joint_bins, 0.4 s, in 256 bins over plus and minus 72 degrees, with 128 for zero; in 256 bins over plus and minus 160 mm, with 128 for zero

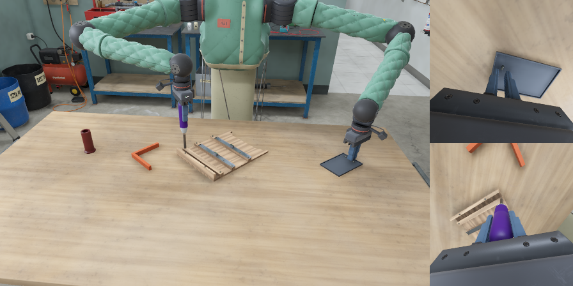R joints 81 48 -91 118 -100 86 -50, 667 -161 175, 0 -1 -100, -87 -50 0, 33. L joints 68 73 -92 104 78 -69 -107, 663 532 27, -1 0 -100, 65 -76 0, 14. Torso joints 707. Base. Camera 1798 80 760, -85 -9 -53, -10 99 0

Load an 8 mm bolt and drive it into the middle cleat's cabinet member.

128 128 128 128 128 128 128 0 127 128 128 128 128 129 131 15 128 128 128 128
